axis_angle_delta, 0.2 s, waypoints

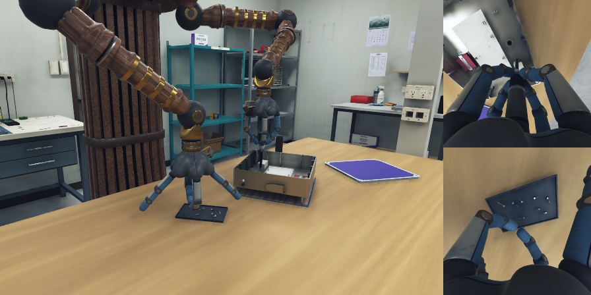R 569 -158 793, 0 0 -100, 88 -48 0, 6, tips 0 -13 163, 146 0 157, 0 13 163, -146 0 158. L 501 271 921, 0 1 -100, -71 -71 -1, 22, tips 0 20 178, 21 0 178, 0 -22 177, -21 1 177. Base. Camera 1220 -706 1198, -67 70 -25, 72 70 1

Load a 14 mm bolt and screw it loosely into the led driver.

right position: 0.0 0.0 0.0; gripper: 0.6; thumb: 0.0 0.0 0.0; index: 0.0 0.0 0.0; middle: 0.0 0.0 0.0; ring: 0.0 0.0 0.0
left position: -0.1 0.0 1.2; gripper: 0.8; thumb: 0.2 -2.5 -1.6; index: -3.4 0.0 -2.4; middle: 0.0 3.3 -2.3; ring: 3.3 0.0 -2.4
base: 0.0 0.0 0.0
